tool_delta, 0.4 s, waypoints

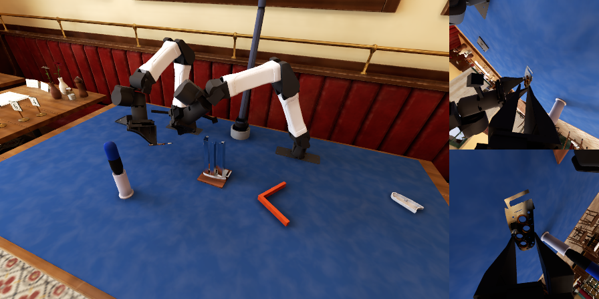R -269 471 692, 12 83 -54, 47 -53 -71, 38. L -159 421 703, -71 67 23, 22 52 -83, 14. Camera 560, 2 58 81, 100 -4 0

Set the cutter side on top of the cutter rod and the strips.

R516523473461485471497 L499500501
